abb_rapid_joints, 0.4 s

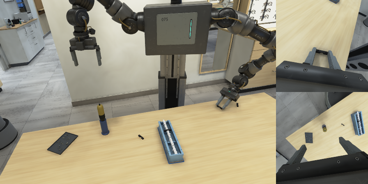R joints -15 138 8 125 -51 29 146, 388 -437 441, 0 0 -100, 1 100 0, 110. L joints 12 68 -121 109 47 3 -155, 131 316 20, 44 -60 -67, -80 -59 0, 39. Torso joints 840. Base. Camera 1174 -75 744, -85 -13 -51, -12 99 -7
T_ROB_R: MoveAbsJ [-15.4,137.8,8.1,125.2,-50.5,29.1,146.5], vmax, fine, tool0;
T_ROB_R: g_MoveTo 110.0;
T_ROB_L: MoveAbsJ [11.8,68.1,-121.2,109.2,46.5,3.2,-154.6], vmax, fine, tool0;
T_ROB_L: g_MoveTo 38.8;
Set_torso [839.9];
Set_base [0.0,0.0,0.0];

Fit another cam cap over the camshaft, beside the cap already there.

T_ROB_L: MoveAbsJ [11.5,67.6,-121.0,108.8,46.9,2.8,-154.7], vmax, fine, tool0;
T_ROB_L: g_MoveTo 28.8;
